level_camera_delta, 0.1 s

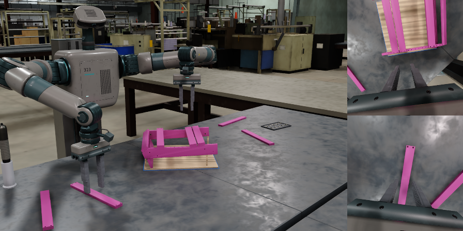R -281 546 1169, 1 100 1, -66 1 -76, 48. L 60 399 1728, 0 100 -1, -100 0 -3, 38. Base. Camera 582, 0 24 97, 100 1 0

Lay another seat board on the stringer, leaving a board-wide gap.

R500503500500500500500 L500500500500500500500
